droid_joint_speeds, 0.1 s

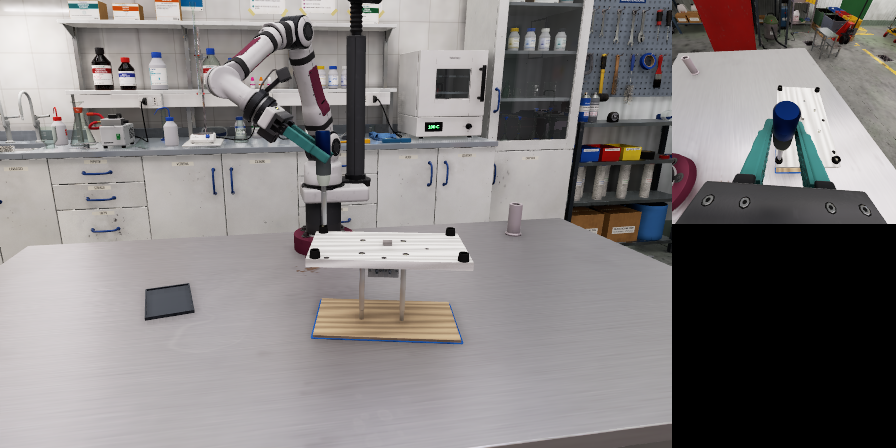R joints 38 17 103 16 107 20, 354 -42 317, 25 78 -57, 95 -30 0, 30. Camera 1274 -168 449, -95 15 -28, 16 99 -1

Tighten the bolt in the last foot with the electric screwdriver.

[-0.01, -0.01, 0.00, 0.01, 0.00, 0.01, 1.00]
